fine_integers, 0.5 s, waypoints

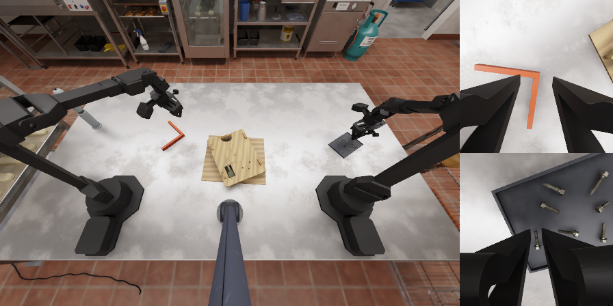R 361 -626 783, -1 0 -100, -29 96 0, 10. L 398 236 909, 14 -12 -98, -64 -77 0, 30. Head 0 60. Camera -93 0 1412, 50 0 -87, 0 -100 0
36081,-62577,78344,4538,-31028,-63,1042,39810,23638,90868,28838,-10522,2724,3029,6,10462

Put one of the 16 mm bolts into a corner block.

36052,-62564,77533,4552,-31018,-73,1053,39807,23638,90849,28838,-10522,2724,3029,6,10462
